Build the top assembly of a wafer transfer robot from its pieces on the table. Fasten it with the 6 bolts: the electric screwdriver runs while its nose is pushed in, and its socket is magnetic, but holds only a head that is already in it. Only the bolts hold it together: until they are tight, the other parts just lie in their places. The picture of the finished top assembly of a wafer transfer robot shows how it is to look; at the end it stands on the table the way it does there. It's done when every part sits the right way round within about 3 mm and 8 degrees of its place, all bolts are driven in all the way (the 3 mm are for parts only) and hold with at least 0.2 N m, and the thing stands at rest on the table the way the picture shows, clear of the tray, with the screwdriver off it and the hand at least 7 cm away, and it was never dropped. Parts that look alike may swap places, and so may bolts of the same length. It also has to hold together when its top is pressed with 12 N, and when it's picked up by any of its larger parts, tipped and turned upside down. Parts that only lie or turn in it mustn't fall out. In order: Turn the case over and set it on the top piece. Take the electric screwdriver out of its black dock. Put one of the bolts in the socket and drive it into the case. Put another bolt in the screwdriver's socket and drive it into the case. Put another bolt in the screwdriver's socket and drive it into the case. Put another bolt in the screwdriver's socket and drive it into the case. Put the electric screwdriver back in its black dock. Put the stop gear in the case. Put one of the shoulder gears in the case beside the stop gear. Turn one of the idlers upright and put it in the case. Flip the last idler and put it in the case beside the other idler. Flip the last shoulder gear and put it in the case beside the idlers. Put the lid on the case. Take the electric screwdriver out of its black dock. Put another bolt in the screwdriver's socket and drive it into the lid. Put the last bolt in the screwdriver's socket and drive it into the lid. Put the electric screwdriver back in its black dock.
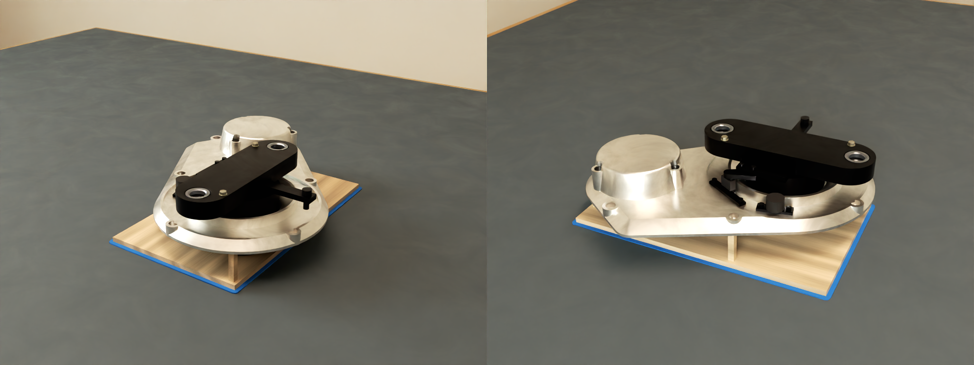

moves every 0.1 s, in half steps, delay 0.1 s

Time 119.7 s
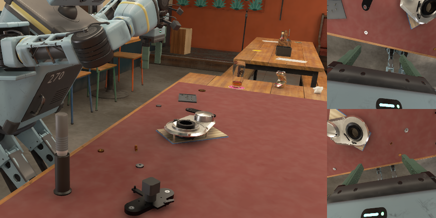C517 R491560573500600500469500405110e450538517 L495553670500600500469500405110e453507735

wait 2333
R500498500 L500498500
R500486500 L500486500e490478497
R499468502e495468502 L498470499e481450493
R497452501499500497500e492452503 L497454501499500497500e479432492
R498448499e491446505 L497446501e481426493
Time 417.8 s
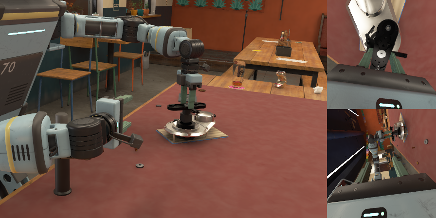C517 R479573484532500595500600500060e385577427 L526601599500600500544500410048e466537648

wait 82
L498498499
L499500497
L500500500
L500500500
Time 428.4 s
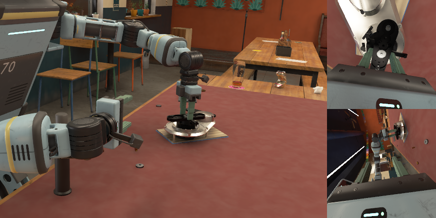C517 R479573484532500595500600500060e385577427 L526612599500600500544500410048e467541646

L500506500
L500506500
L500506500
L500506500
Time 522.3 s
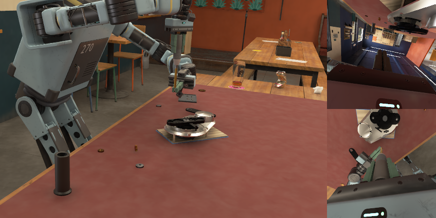C517 R514555631500600500425500434031e464514574 L514594631470517406595500469002e499575752

hold
hold
L502500505
L506498519
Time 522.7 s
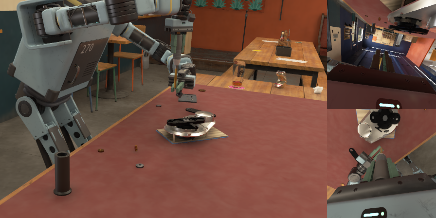C517 R514556631500600500425501434031e464514574 L514594631470517406595500469011e499575752

R501500489 L510496534500500496511
R504502469 L514496549501502485500
R505508444 L515500561505506471500
R507514421 L516506568507512454500
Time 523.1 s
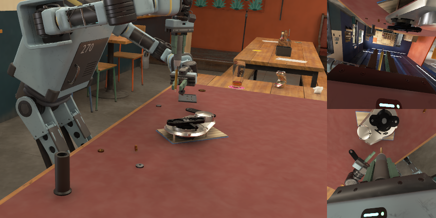C517 R515556626500600500425501434031e463515572 L517593639470520407595493468022e498574758

R509524409 L517508570507516444500e498462550
R512536406 L516508572508518442500
R511542417 L515510574510520443500
R507548435 L517510575509524444500
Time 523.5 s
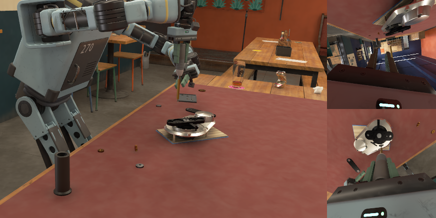C517 R517563606500600501425501434031e457519562 L520595655472538412579458456022e498567768

R505542458e485518480 L517508575508526446500
R503534479 L517510575510528447500
R501524494 L518512573513530446500
R500518500 L518514573512534448500e491470529
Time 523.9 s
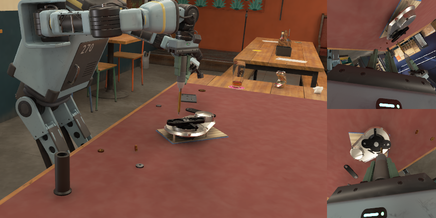C517 R518572599500600500425501434031e454525557 L525598674475558423541434437022e494559779

R500512500 L518516573513536451500
L518516573512536452500
L517518575513540455500
L515520574514542458500
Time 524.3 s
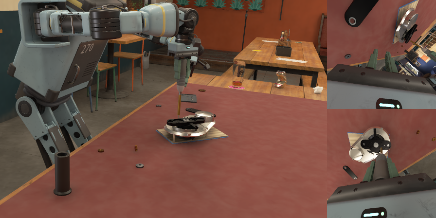C517 R518574599500600500425501434031e454525557 L528601688479572434501432426022e492555784

L517520575514544458500
L517522575515546460500
L518524573516546463500
L518524573517548464500e491482514
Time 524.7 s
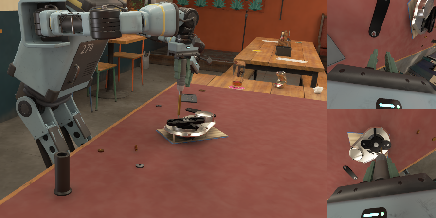C517 R518574599500600500425501434031e454525557 L532605705483584449457447427022e489552789

L520526574518550467500
L521526572519550469500
L518530573520552472500
L518526573519552474500
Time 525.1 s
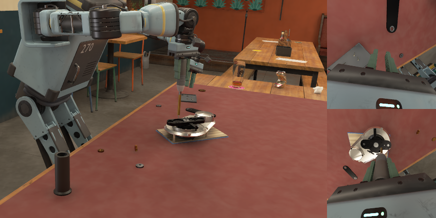C517 R518574599500600500425501434031e453525557 L536611721489594466421471445022e487550792

L518524573519554478500
L518524573521554479500
L517526570522554482500
L515528570525556485500
